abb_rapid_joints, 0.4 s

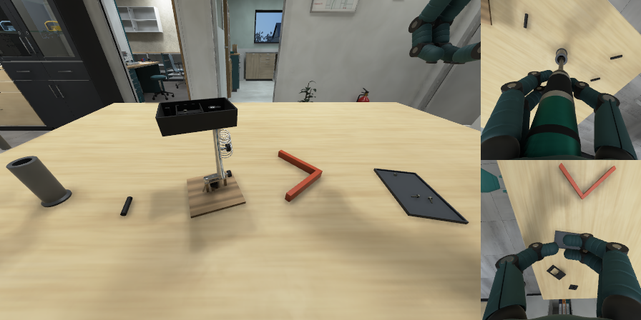R joints 73 68 -38 113 93 -109 60, 425 -254 257, -1 -2 -100, 100 -1 -1, 6, tips 0 -12 129, 12 11 131, -12 11 131. L joints 80 93 -62 102 102 -89 -30, 438 407 247, 1 -2 -100, -51 86 -2, 17, tips 0 18 145, 12 -19 147, -12 -14 146. Torso joints 467. Base. Head 0 35. Camera 196 0 273, 82 0 -58, 0 -100 0
T_ROB_R: MoveAbsJ [72.6,67.9,-37.9,112.7,92.7,-109.4,59.8], vmax, fine, tool0;
T_ROB_R: g_MoveTo 5.9;
T_ROB_R: Set_thumb [0.0,-11.8,129.5];
T_ROB_R: Set_index [11.5,11.0,130.8];
T_ROB_R: Set_middle [-11.5,11.5,131.0];
T_ROB_L: MoveAbsJ [80.1,93.1,-62.0,102.1,102.1,-88.9,-30.1], vmax, fine, tool0;
T_ROB_L: g_MoveTo 16.9;
T_ROB_L: Set_thumb [0.0,17.6,144.7];
T_ROB_L: Set_index [11.5,-19.2,146.5];
T_ROB_L: Set_middle [-11.5,-13.6,145.6];
Set_torso [467.3];
Set_base [0.0,0.0,0.0];
Set_head [0.1,35.1];

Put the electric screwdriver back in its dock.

T_ROB_R: MoveAbsJ [72.5,67.9,-37.9,112.7,92.7,-109.4,59.8], vmax, fine, tool0;
T_ROB_R: g_MoveTo 6.1;
T_ROB_R: Set_index [11.5,10.6,130.8];
T_ROB_R: Set_middle [-11.5,11.6,131.2];
T_ROB_L: MoveAbsJ [76.5,92.6,-63.0,103.2,100.0,-84.3,-30.2], vmax, fine, tool0;
T_ROB_L: g_MoveTo 2.0;
T_ROB_L: Set_thumb [0.0,-8.4,131.0];
T_ROB_L: Set_index [11.5,6.7,134.6];
T_ROB_L: Set_middle [-11.5,3.1,137.8];
Set_base [0.1,0.0,0.0];
